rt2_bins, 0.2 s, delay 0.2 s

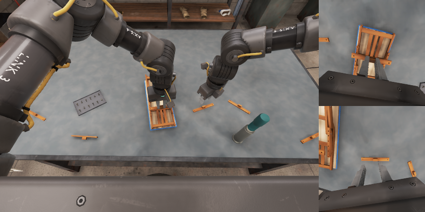R 510 -212 89, 8 3 -100, 57 -82 3, 36. L 483 -10 74, 0 0 -100, -14 99 0, 17. Base. Head 0 58. Camera 119 -1 653, 53 0 -85, 0 -100 0

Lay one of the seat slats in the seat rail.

0 129 126 118 127 131 120 171 128 128 128 128 128 128 232 128 128 128 128 128
